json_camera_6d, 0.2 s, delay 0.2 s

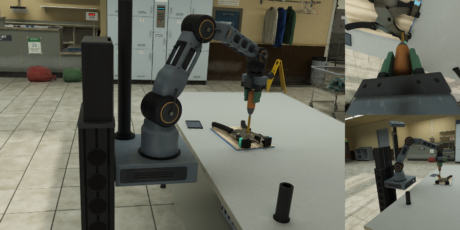R 345 -70 1480, -4 95 30, 70 25 -67, 34. Base. Camera 567, 5 -96 -29
{"arm": {"position": [0.345, -0.070, 1.480], "rotation": [0.715, -0.182, 0.675, 0.697, 0.246, -0.673], "gripper": 0.034}, "base": [0.000, 0.000, 0.000]}

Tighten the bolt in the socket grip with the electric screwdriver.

{"arm": {"position": [0.331, -0.057, 1.479], "rotation": [0.716, -0.178, 0.675, 0.697, 0.247, -0.673], "gripper": 0.024}, "base": [0.000, 0.000, 0.000]}
